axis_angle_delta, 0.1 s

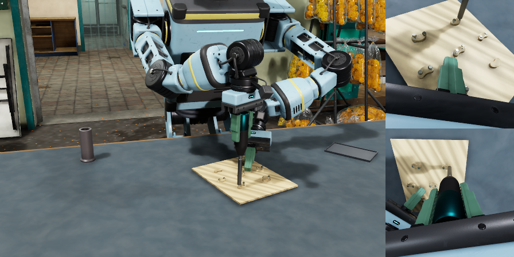R 618 -85 161, -1 0 -100, 50 -86 0, 35. L 520 -21 22, 72 -41 -56, -50 -87 0, 0. Base. Camera 1534 -445 513, -92 23 -32, 24 97 0

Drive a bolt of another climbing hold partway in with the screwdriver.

right position: 0.0 0.0 -0.6; gripper: 2.5
left position: -0.1 0.1 -0.7; rotation: 0.39 0.92 0.08 0.9
base: 0.0 0.0 0.0
